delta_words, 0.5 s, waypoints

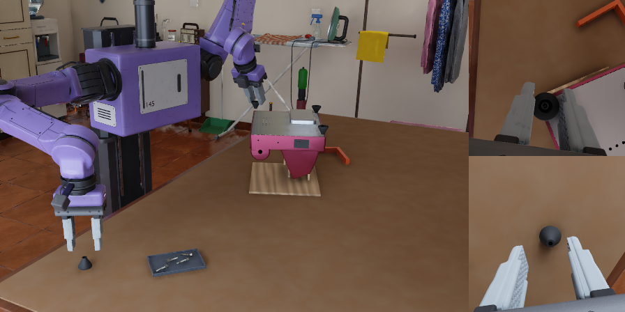R -305 530 963, 0 100 0, -100 0 -7, 44. L 75 365 1612, 28 87 40, 81 1 -59, 28. Base. Camera 587, 0 33 94, 100 -1 0

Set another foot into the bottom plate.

R down 1 tipaway 0 L right 1 down 7 tipaway 0 close 4 B500500500
